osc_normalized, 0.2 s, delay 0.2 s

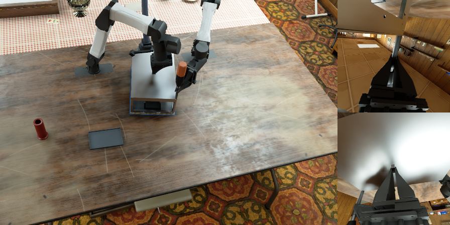R 275 -36 906, 2 17 -98, -97 25 3, 7. L 444 27 938, 62 -78 -12, 78 62 -4, 10. Camera 1401 -410 2071, -58 25 -78, 29 95 9

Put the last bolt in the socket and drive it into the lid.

[0.007, 0.003, 0.003, 0.000, 0.000, 0.000, 1.00, 0.005, 0.000, 0.001, 0.000, 0.000, 0.000, 1.00]
